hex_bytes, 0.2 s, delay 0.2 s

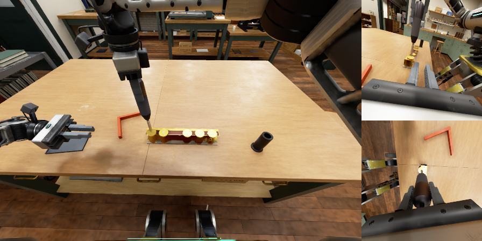R -123 211 301, 0 100 1, -26 -1 97, 37. L -315 331 245, 99 10 3, 3 0 -100, 16. Base. Head 0 48. Camera 471, 0 74 67, 100 0 0

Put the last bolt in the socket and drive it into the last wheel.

803803817800800800C19800800800800800800DAD800800800800800
